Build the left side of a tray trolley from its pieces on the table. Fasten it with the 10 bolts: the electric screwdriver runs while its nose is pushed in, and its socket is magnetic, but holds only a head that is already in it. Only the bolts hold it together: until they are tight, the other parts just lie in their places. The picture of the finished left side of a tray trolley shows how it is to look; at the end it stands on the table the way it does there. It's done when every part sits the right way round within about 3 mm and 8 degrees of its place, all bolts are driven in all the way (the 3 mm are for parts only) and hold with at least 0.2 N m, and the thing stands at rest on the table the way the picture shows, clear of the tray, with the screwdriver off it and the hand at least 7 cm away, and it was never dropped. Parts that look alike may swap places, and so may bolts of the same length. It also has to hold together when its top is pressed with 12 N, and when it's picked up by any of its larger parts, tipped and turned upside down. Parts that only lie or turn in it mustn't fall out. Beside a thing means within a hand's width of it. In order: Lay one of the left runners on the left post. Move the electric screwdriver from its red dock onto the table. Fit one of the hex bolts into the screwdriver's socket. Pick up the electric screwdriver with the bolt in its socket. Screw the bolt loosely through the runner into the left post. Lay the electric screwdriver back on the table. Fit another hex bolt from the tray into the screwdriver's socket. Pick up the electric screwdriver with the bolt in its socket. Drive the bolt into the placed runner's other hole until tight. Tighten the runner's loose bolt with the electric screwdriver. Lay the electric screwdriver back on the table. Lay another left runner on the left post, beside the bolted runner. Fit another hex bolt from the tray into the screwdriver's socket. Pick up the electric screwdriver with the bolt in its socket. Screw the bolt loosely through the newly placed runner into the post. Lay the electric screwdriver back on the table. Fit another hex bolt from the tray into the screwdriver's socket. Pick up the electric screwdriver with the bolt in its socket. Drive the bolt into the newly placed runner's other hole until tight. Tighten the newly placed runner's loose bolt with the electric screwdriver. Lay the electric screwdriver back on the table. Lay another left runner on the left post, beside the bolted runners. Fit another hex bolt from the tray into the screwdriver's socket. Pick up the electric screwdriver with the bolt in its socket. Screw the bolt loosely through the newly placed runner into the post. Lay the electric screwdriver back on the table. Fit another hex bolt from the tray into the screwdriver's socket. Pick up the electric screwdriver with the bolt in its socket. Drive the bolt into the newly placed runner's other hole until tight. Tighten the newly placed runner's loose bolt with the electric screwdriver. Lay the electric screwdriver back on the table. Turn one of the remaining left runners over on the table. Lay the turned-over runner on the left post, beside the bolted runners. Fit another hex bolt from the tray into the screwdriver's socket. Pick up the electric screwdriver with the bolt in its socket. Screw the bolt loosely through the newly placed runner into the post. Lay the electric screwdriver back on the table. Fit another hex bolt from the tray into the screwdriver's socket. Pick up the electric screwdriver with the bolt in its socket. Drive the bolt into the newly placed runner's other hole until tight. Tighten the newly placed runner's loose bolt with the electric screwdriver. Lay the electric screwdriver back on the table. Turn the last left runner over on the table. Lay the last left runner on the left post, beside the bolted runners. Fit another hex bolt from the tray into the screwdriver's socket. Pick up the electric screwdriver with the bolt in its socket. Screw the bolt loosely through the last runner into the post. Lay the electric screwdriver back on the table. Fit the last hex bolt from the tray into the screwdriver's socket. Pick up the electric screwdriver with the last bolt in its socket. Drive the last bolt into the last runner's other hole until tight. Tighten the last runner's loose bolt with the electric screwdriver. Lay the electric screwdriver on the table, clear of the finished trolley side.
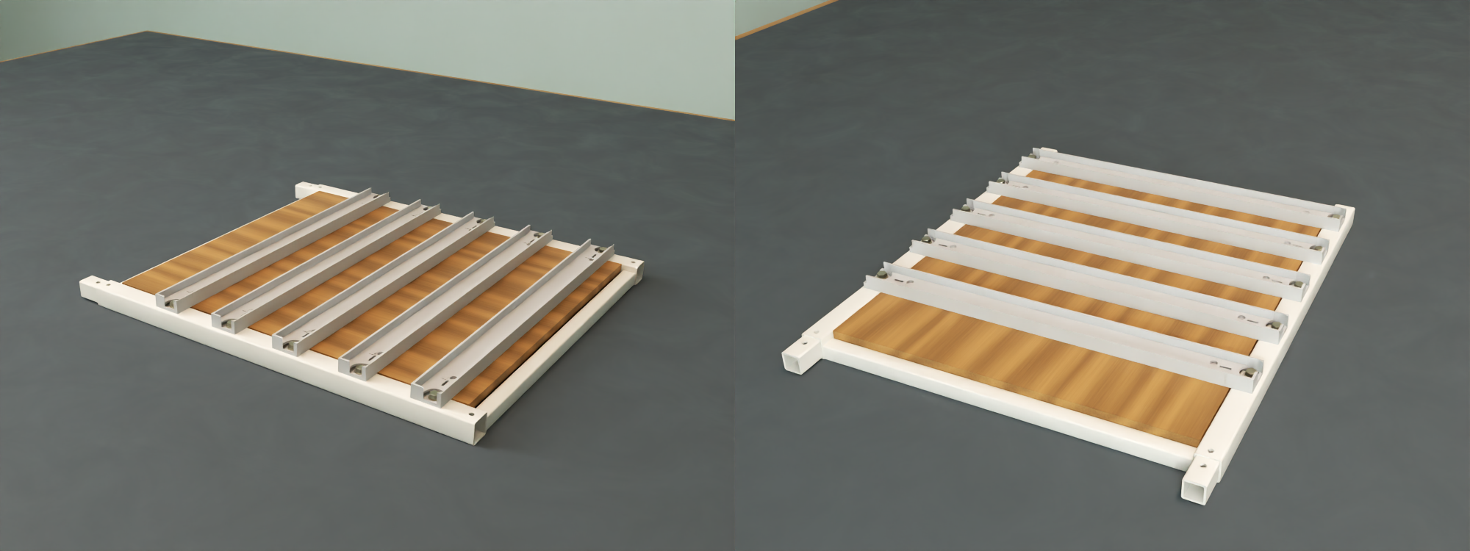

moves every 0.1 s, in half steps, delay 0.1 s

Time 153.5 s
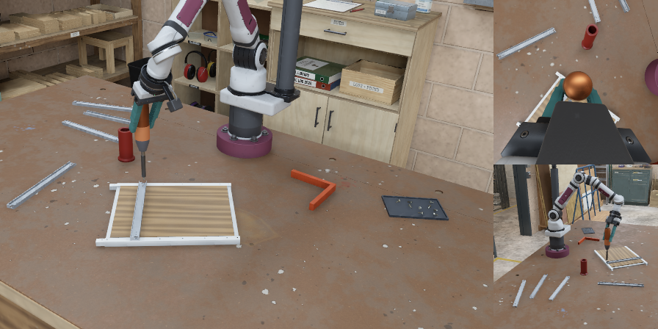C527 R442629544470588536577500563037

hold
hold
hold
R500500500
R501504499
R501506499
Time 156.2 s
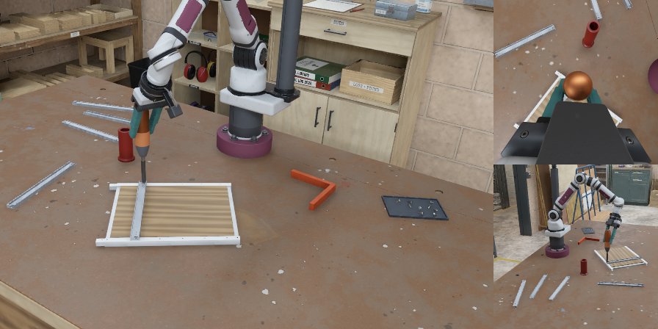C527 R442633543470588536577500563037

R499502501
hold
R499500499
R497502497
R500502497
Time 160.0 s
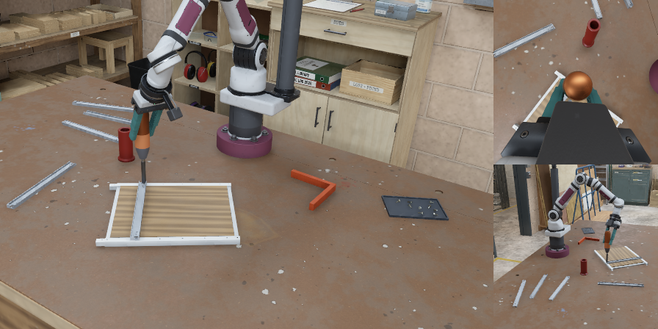C527 R442634543470588537577500563037

hold
hold
hold
hold
hold
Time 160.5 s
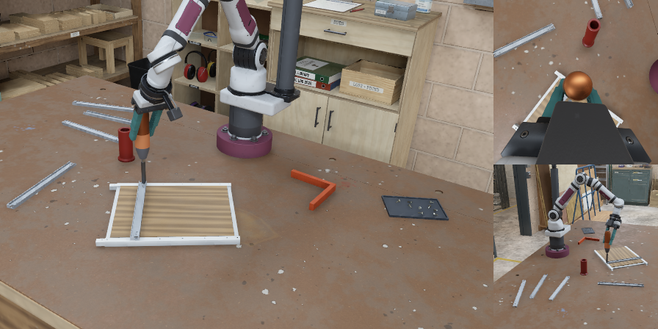C527 R442634543470588536577500563037

hold
R500500500
R500496500
hold
hold
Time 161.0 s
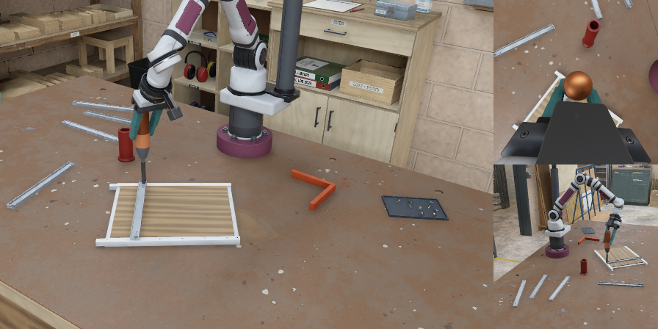C527 R442634543470588536577500563037

hold
R500500500
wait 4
R500498500
R497498500
R485498489508500491500
R469498477518500478500
R462502473522500474500
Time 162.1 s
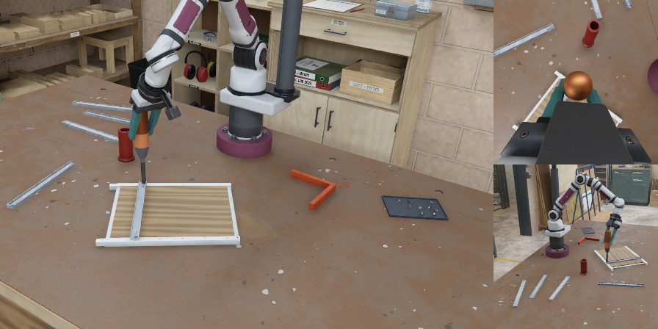C527 R440634542476588541577492563036

R462504473520498475500
R462508473520498475500
R467510474522500474500
R481506482514500483500
R493498493
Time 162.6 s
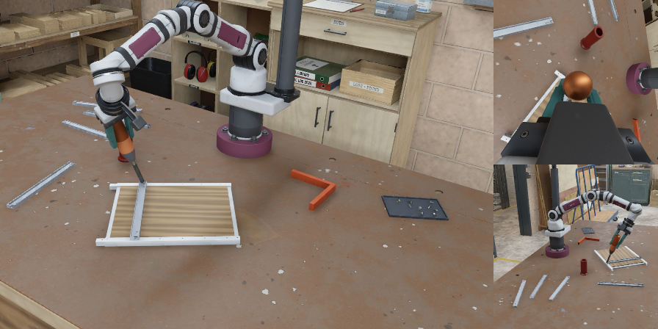C527 R431635535499582558571460558037

R499492499
R500494500500500500500
hold
hold
R500498500
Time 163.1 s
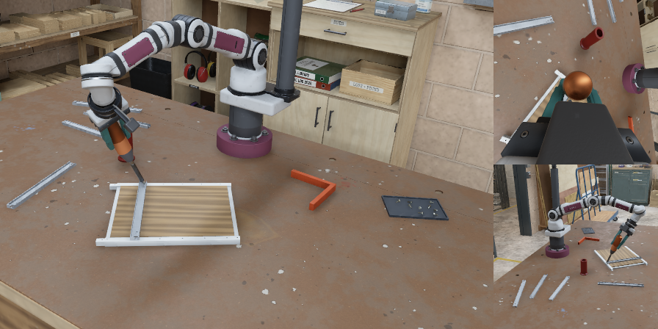C527 R430635535499581558571460558037

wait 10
R500492500
R504482498500498497500
R525480493500494492500
R553488487497490483500
R579496483493484475500
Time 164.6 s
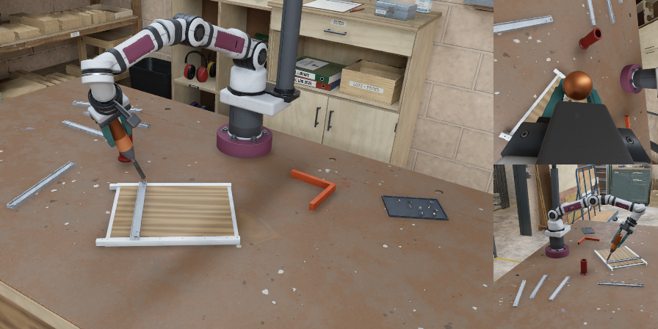C527 R434632534500582557567457561037

R594502478493480469500
R601504477492480465500
R602506475489478462500
R604506474487478461500
R605504475487478461500
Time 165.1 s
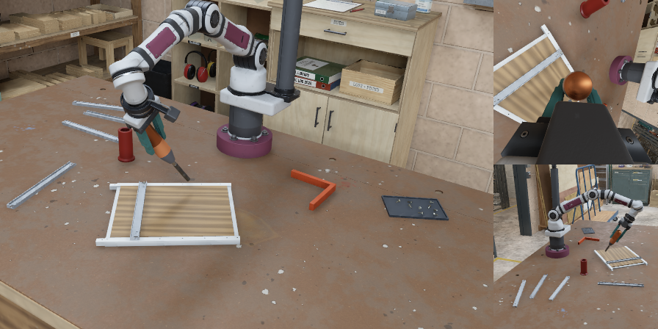C527 R459633528515584552539447575036

R605502475489480459500
R604500476487480458500
R605500475486480459500
R604498474484482458500
R604496474484484458500
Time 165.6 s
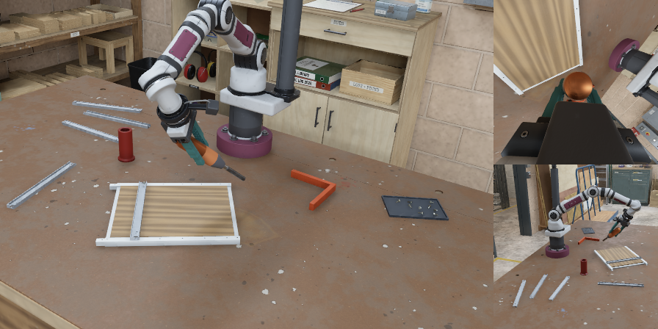C527 R488634521535581547504449586037

R605496475484484458500
R605496475484486461500
R604496474483488460500
R605496472483490460500
R605496472483492462500
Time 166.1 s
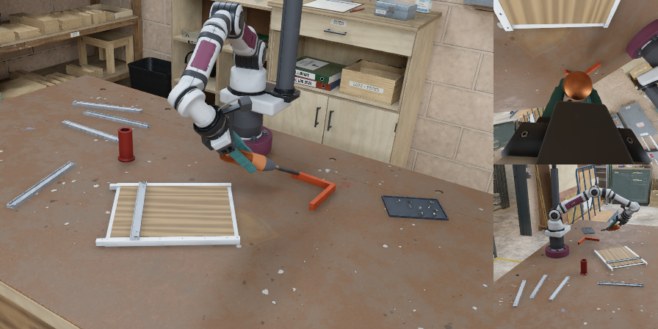C527 R516634514557570542476466591037

R604504474483494465500
R602518475483496465500
R591538476485498469500
R577560479485498472500
R556576484488500478500
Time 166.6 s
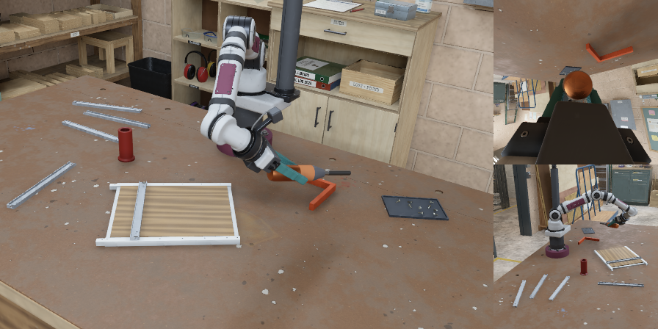C527 R542640507574556537463488592036

R538586489491502481500
R522584494494502486500
R511574497494502492500
R504560498494502495500
R499548499
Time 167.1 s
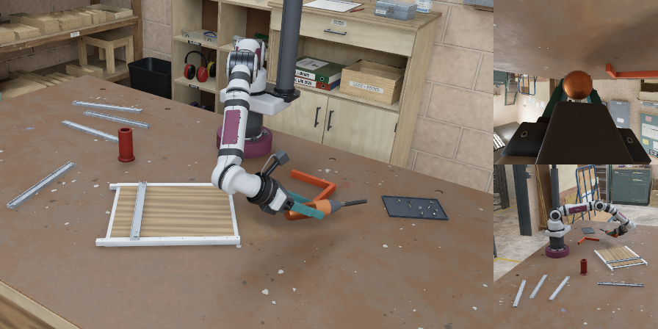C527 R550661506581548534462499593036

R499532499500502497500
R499520499
R499512499
R499506499
R500502500
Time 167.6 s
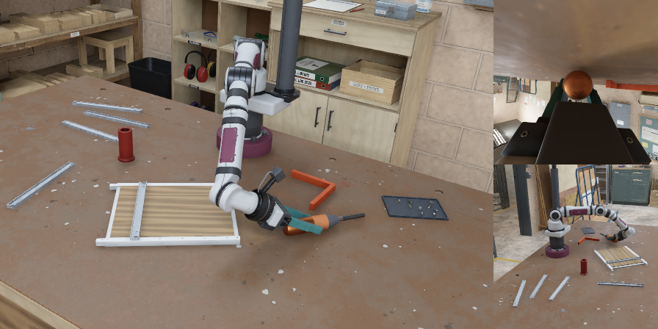C527 R550668505582547533463500593037

R501502501500500500518
hold
hold
hold
R500500500
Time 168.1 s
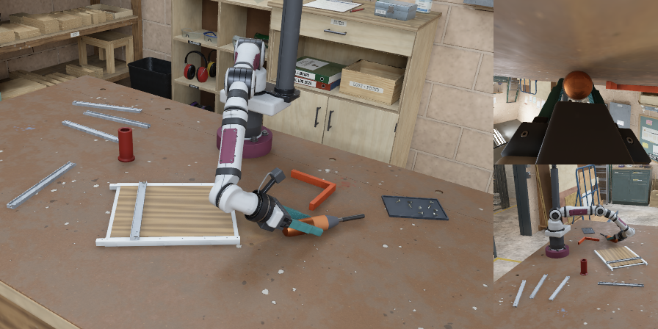C527 R550668505582547532463500593054

hold
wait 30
R500496500
R500488500
R501474501
R506456503500498503500
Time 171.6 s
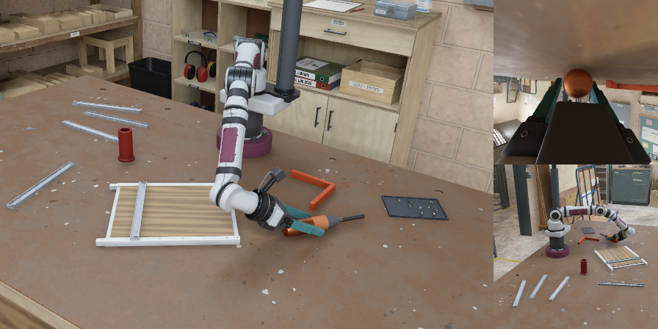C527 R550666505582547532463500593055

R520452508500496511500
R549466518499494524500
R570484527497490533460
R576496533494488538460
R576504535492490541461
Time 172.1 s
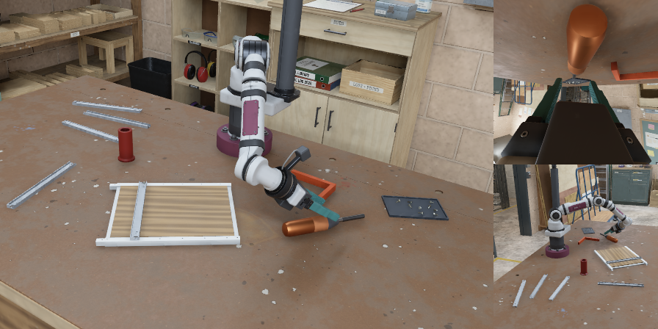C527 R561658510569563536459494591042

R572506537489490541500
R568506539487492540500
R567506540484492540500
R565506542482492537500
R562504542479494535500
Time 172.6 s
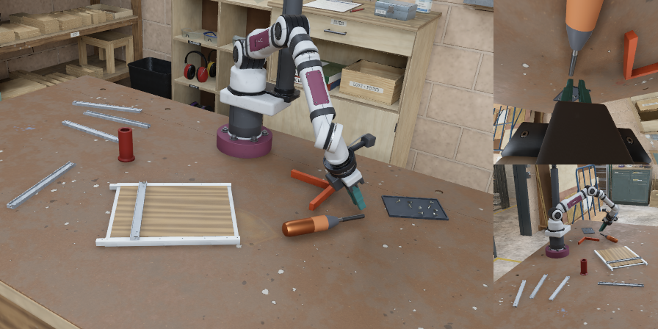C527 R580660520537587531455488588010

R562502544477496533500
R561502549476496532500
R557502550476496529500
R554502550475496524500
R548508545478498518500
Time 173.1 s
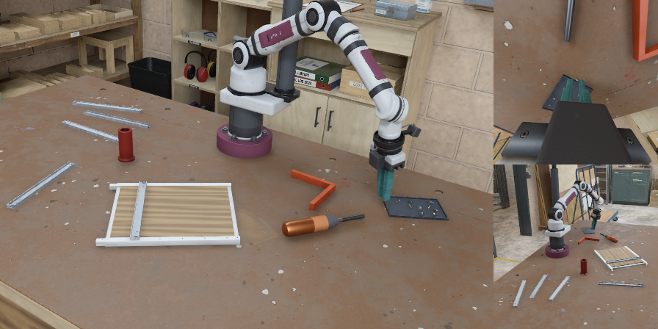C527 R597661533508599511454494588010

R538514535483498512500
R526516525490498507500
R512518514494500503500
R503514506
R501508501500500500500
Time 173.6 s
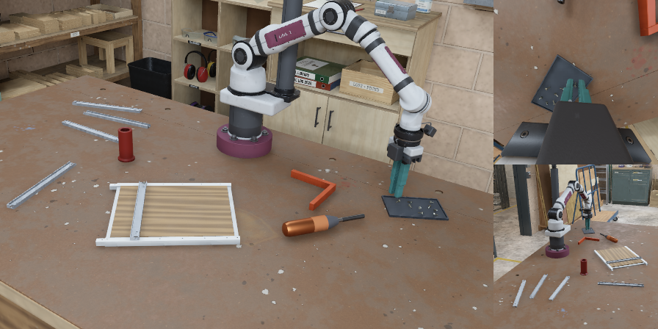C527 R604665540500600499453501588010

R500502500
hold
hold
hold
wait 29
R503502500
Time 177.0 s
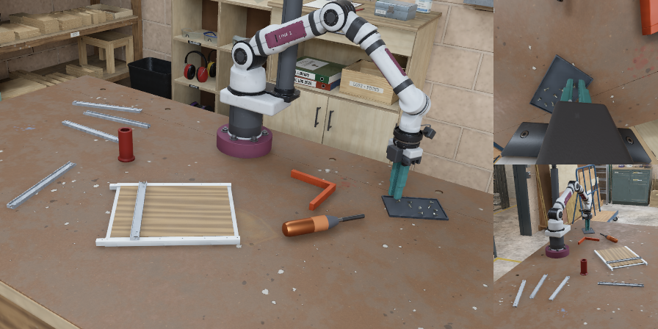C527 R604665540500600499453500588010

R504506501500498500500
R506514503500494500500
R507520504500494500500
R507520504500496500500
R504514501
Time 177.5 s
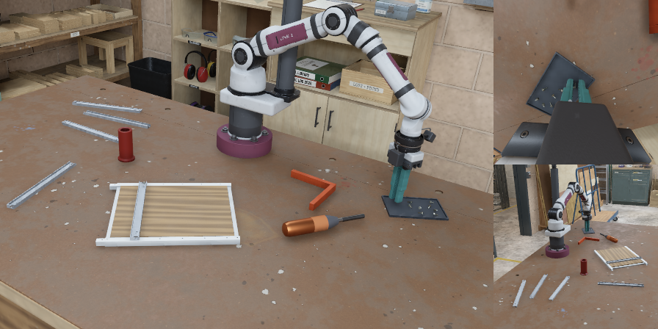C527 R605669541499600500450500586010

R500510500
R500506500
R500504500
hold
hold
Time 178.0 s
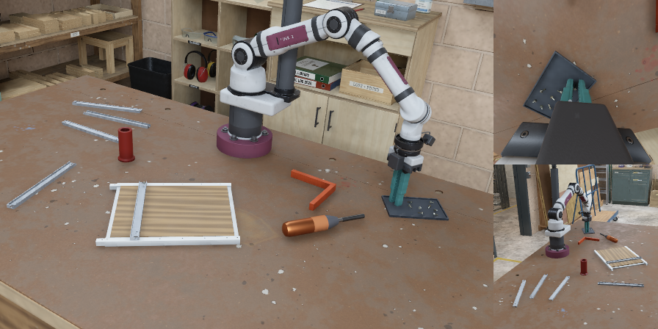C527 R606670541499600499449500586010

R500500500500500500490
hold
hold
hold
hold
hold
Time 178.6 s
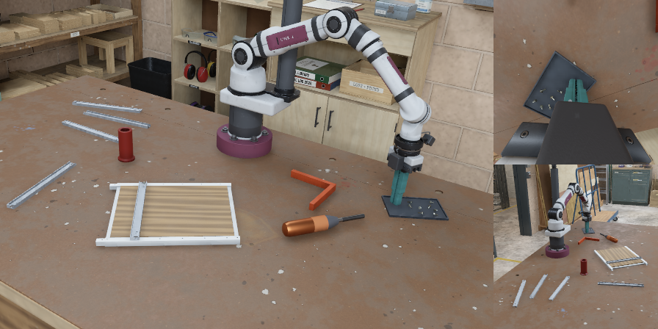C527 R606670541499600499449500586002

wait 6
R500496500
R500486500
R497480497500490500500
R493478493500470500500
R488480489500456500500
R487486485500448500500
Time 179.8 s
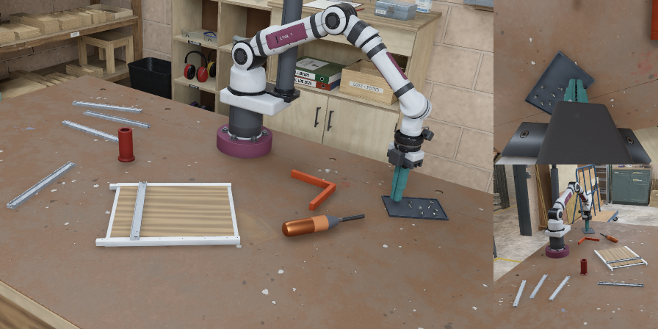C527 R605666540500600499437501578002

R485494484501444501500
R484498485501442501500
R484498485500442500500
R487498485500442500500
R487498485499442501500
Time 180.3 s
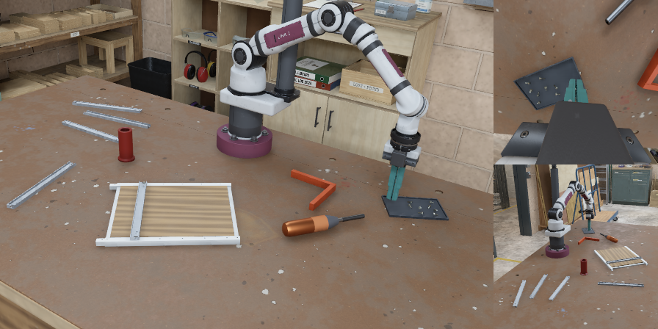C527 R601664536501600500407501536002

R485496486499442501500
R485496486500442500500
R488496486501442501500
R488496486500442500500
R488496486500442500500
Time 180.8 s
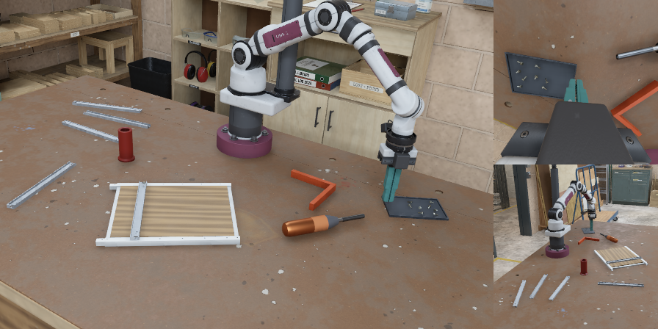C527 R597664532500600500402500482002

R487496485500442500500
R488496486500442500500
R488496489500442500500
R487496488499442501500
R487496488499442501500
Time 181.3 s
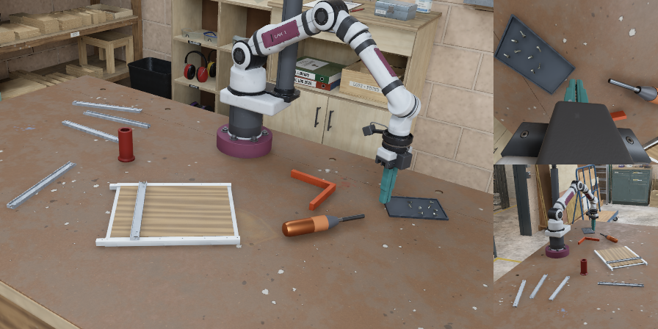C527 R594662529501600500425500434002

R487496488501442501500
R488496486501442501500
R488496486500442500500
R487494485500442500500
R485494484500442500500
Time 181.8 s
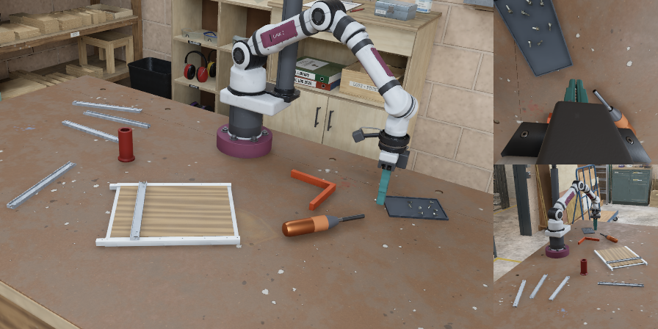C527 R591661525500600500470500405002

R485494484500442500500
R484494485500442500500
R484498485500446500500
R487504485500452500500
R491508489499462501500
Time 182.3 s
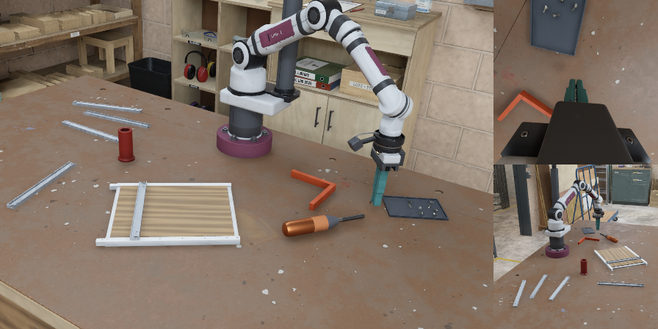C527 R586660521500600501522501402002

R494512495499476501500
R497512497500488500500
hold
hold
hold
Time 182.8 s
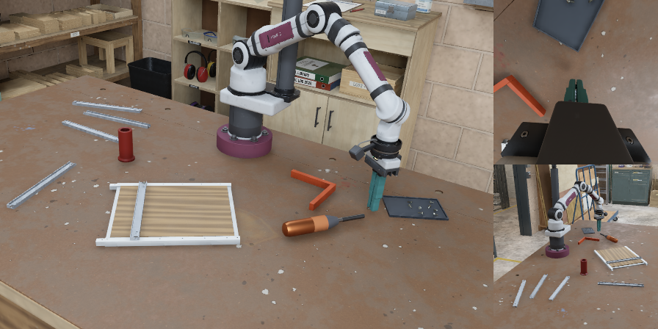C527 R585662520500600500537500407002

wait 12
R500504500
R499508499
R499514499
R497516497
R496516499
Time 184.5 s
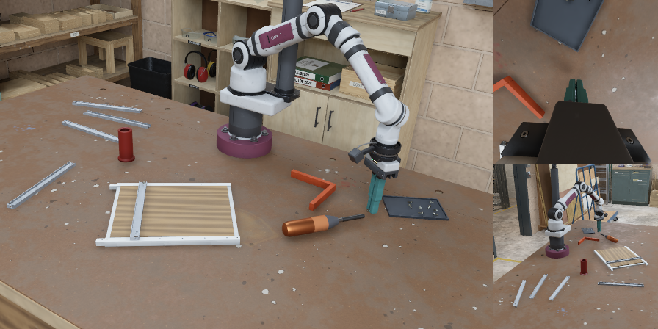C527 R585665520500600500537500407002

R497512500
R496508499
R494504497
R494502497
R494502497
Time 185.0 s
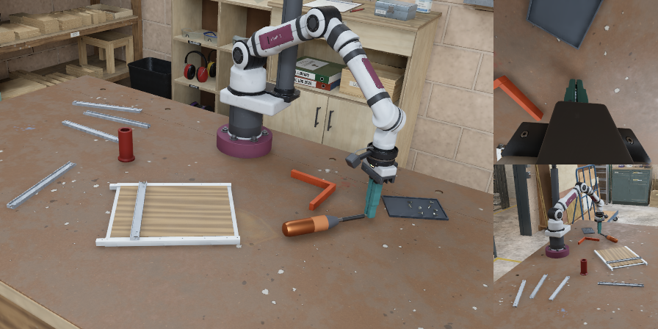C527 R584667519500600500537500407002

hold
R496502499
R496504499
hold
R496502499504500493500
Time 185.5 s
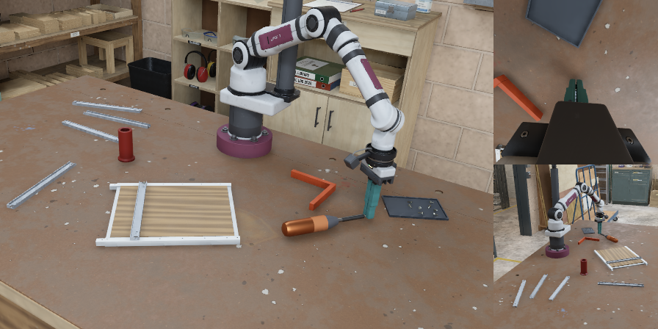C527 R583668519500600501537500407002

R494500497508500480500
R496496499512500473500
R497494500512500470500
R497496497509500478500
R497498497
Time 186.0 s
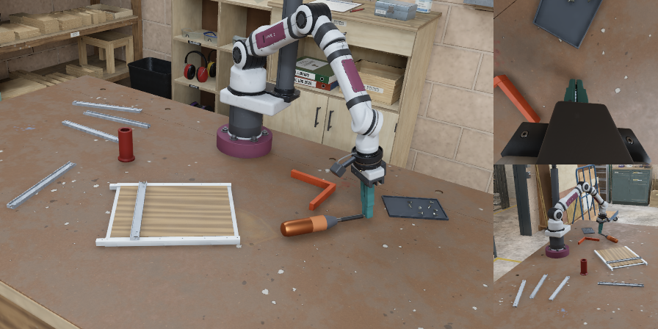C527 R583667519522597509537500407002

hold
hold
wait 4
R500500497500502500500
R501500493
R503500491500502500500
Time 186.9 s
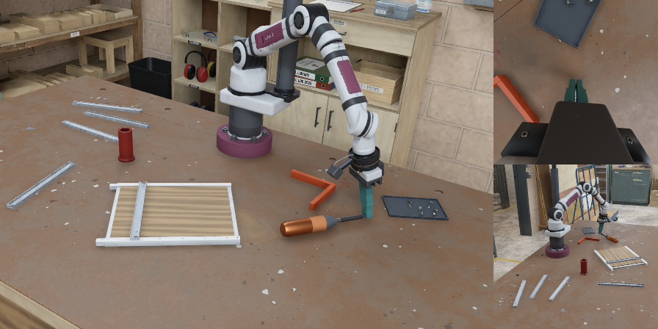C527 R583667518523597510537501407002

R501500493500504500500
R501500493
R501500490499502501500
R503500491499504501500
R501500493
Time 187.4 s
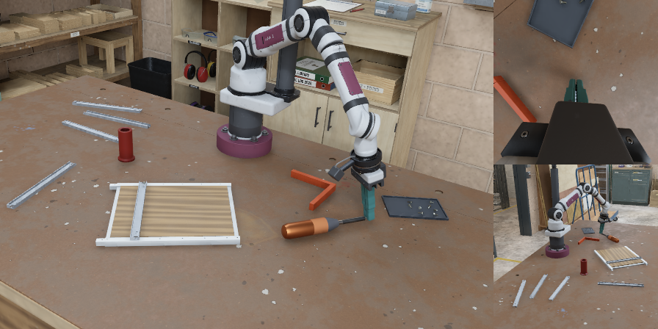C527 R584667516523597509534501406002

R501500493500502500500
R503500491500504500500
R503500491
R503500491499502499500
R503500491499504499500
